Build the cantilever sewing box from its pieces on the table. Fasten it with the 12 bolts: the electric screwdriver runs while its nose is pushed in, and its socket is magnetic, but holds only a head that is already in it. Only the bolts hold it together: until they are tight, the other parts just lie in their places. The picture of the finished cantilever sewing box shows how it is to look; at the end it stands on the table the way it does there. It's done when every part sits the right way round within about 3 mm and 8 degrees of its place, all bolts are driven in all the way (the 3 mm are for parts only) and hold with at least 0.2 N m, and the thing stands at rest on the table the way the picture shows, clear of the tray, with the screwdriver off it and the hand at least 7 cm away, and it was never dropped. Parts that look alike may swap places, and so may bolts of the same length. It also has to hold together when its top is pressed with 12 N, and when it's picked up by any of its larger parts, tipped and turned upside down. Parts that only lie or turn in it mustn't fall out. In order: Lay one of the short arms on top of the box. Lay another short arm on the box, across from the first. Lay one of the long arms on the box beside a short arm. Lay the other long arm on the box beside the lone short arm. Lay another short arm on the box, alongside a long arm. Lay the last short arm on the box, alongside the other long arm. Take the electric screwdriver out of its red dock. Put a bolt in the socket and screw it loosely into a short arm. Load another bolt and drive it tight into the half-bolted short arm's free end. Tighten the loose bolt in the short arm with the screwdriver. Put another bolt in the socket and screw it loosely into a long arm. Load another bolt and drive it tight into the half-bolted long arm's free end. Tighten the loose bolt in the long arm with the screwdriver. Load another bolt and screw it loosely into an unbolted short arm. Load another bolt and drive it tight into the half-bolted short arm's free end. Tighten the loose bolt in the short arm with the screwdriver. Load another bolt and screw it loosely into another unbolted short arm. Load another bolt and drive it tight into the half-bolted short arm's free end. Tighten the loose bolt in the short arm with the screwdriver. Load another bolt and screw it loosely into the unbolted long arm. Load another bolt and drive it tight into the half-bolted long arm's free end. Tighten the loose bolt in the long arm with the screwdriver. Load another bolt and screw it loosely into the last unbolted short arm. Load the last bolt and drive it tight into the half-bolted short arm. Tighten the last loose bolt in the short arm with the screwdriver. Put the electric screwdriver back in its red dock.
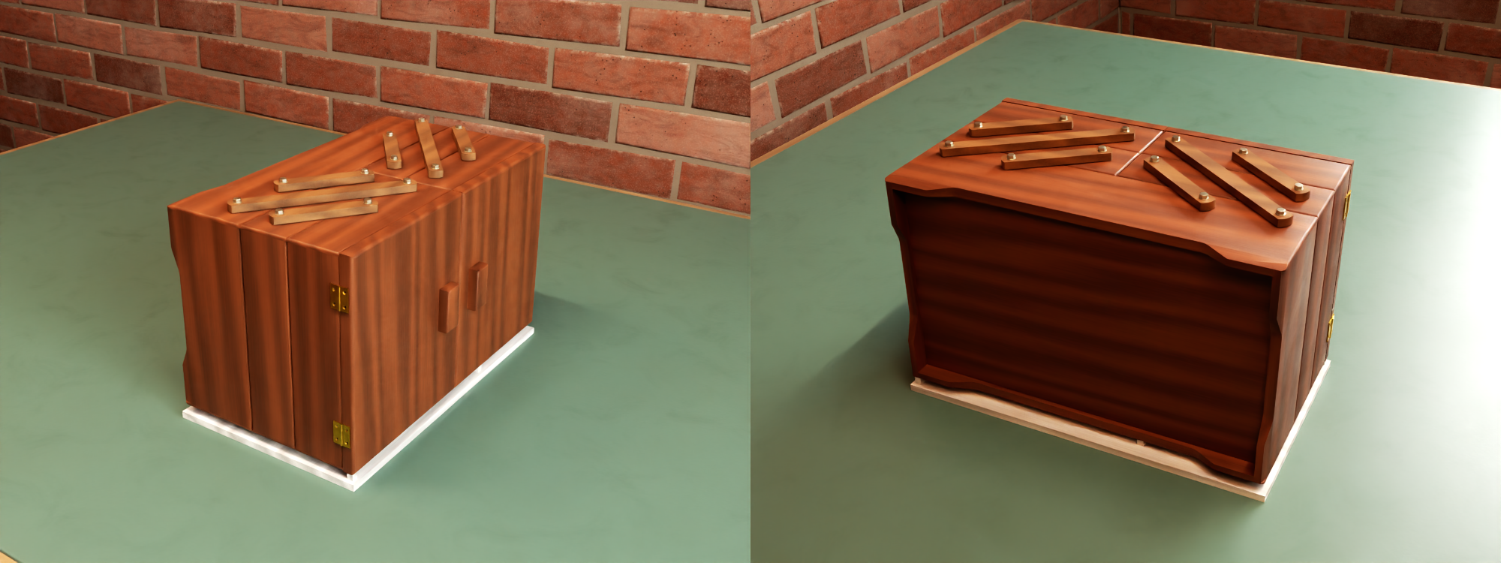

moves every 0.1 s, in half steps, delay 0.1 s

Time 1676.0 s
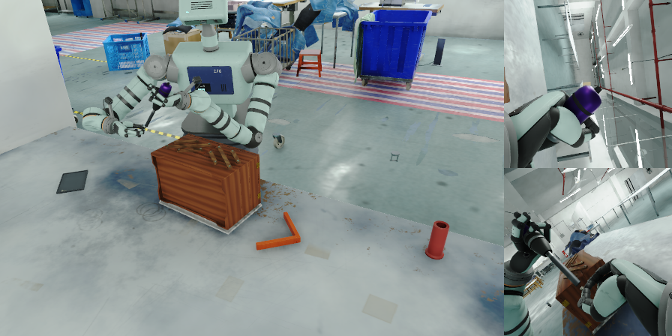C530 R401636558595516528526511404000t515534589i516545591m505538553e338653636 L412595547420440491507475597000t511462597i517474597m505463569e491667605

Li504519484
hold
hold
Li504518485
Li504517486
hold
hold
hold
Li503517487
hold
hold
Li504519485
Li504519484
hold
hold
Li504518485
Rt502509495 Li504517486
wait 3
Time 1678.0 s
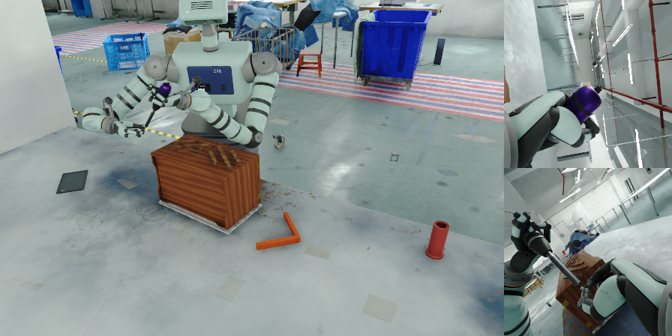C530 R401636558595516528526511404000t515534590i516545591m505538553e338653636 L412595547420440491507475597000t511462596i517473598m505463569e491667605

Li503517487
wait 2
Li504519485
L500496504i504519484e504498496
L496498504
L494498504e502496494
R502496502 L496500504i504518485
L500500502i504517486
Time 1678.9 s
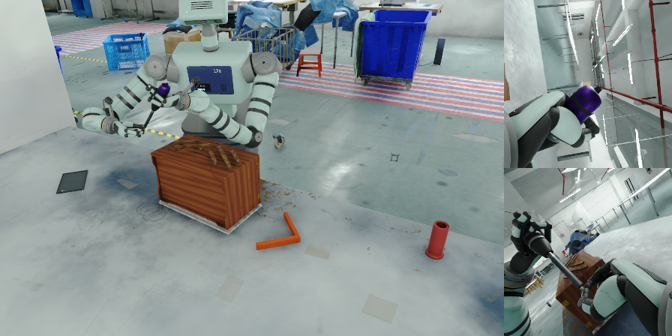C530 R401636558595516528526510404000t515534590i516545591m505538553e338653636 L411595547420440491507475597000t511462597i517474597m505463569e492666604

L502500502
L500500504
hold
Li503517487
L498496506e500498498
